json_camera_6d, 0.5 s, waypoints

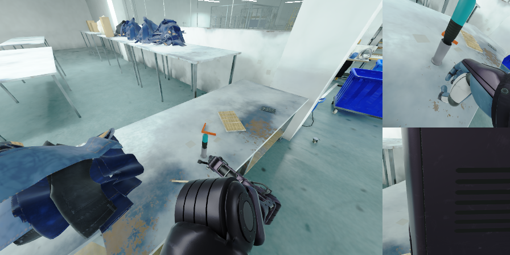R 106 244 843, -21 71 67, 33 -60 73, 6, tips 14 26 91, 15 53 92, 6 37 62, -8 34 55, -18 33 49. Base. Head -70 39. Camera 788, 0 -78 -63
{"arm": {"position": [0.106, 0.244, 0.843], "rotation": [-0.921, -0.374, 0.109, 0.329, -0.598, 0.731], "gripper": 0.006, "thumb": [0.014, 0.026, 0.091], "index": [0.015, 0.053, 0.092], "middle": [0.006, 0.037, 0.062], "ring": [-0.008, 0.034, 0.055], "little": [-0.018, 0.033, 0.049]}, "base": [0.000, 0.000, 0.000], "head": [-1.230, 0.682]}

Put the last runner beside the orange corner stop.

{"arm": {"position": [-0.033, 0.310, 0.792], "rotation": [-0.971, -0.230, -0.068, 0.095, -0.627, 0.773], "gripper": 0.006, "thumb": [0.015, 0.026, 0.090], "index": [0.014, 0.053, 0.092], "middle": [0.006, 0.037, 0.062], "ring": [-0.008, 0.034, 0.055], "little": [-0.018, 0.033, 0.049]}, "base": [0.000, 0.000, 0.000], "head": [-1.228, 0.682]}
